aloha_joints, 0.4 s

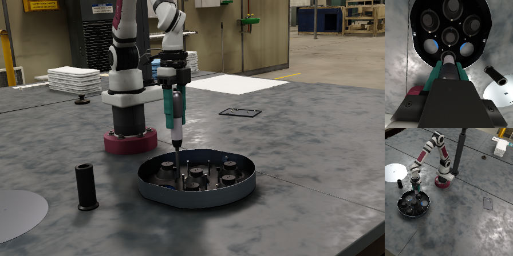R joints 13 18 114 -16 56 -39, 339 -81 157, 0 -2 -100, 21 -98 2, 35. Camera 1169 -741 435, -73 63 -27, 66 75 -5
[0.223, 0.314, 1.993, -0.279, 0.975, -0.673, 0.44]

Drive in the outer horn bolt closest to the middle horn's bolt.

[0.223, 0.317, 1.994, -0.277, 0.970, -0.672, 0.00]
